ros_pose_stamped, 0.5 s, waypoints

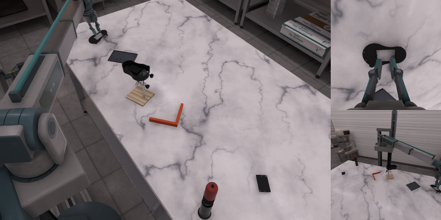R 590 848 59, 19 4 -98, 96 21 20, 20. Base. Camera 136 -548 972, 37 54 -76, 82 -57 0
pose: {position: {x: 0.5903, y: 0.8476, z: 0.0591}, orientation: {x: 0.625, y: 0.775, z: 0.076, w: 0.064}}
gripper: {position: 0.0199}
base: {forward: 0.0000, left: 0.0000, turn_left: 0.000}

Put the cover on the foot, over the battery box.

pose: {position: {x: 0.5908, y: 0.8517, z: 0.0533}, orientation: {x: 0.628, y: 0.771, z: 0.080, w: 0.062}}
gripper: {position: 0.0190}
base: {forward: 0.0001, left: 0.0001, turn_left: 0.000}
